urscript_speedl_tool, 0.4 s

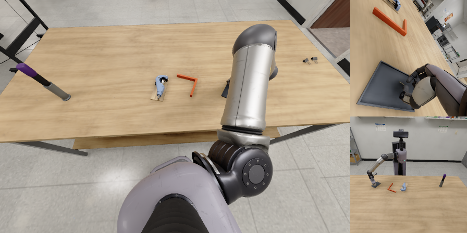R 331 548 452, 2 100 -4, -59 5 81, 3, tips 14 28 91, 15 50 92, 6 37 62, -8 34 55. Base. Head -24 64. Camera 559, 0 90 44, 100 0 0

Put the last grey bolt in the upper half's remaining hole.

speedl(in_tool([0.001, -0.001, 0.016, 0.00, 0.00, 0.00]), a=5)
rq_move(247)
set_thumb([0.000, 0.000, 0.000])
set_index([0.000, 0.000, 0.000])
set_middle([0.000, 0.000, 0.000])
set_ring([0.000, 0.000, 0.000])
set_base([0.000, 0.000, 0.000])
set_head([0.00, 0.00])
